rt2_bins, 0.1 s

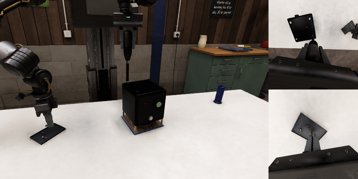R 365 -338 42, 0 3 -100, -100 9 0, 3. L 401 5 359, 1 -1 -100, -38 -93 1, 35. Base. Camera 1010 -241 447, -83 38 -40, 41 91 2

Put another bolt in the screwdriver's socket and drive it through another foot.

0 127 131 136 136 125 158 255 129 131 133 115 129 125 254 128 128 128
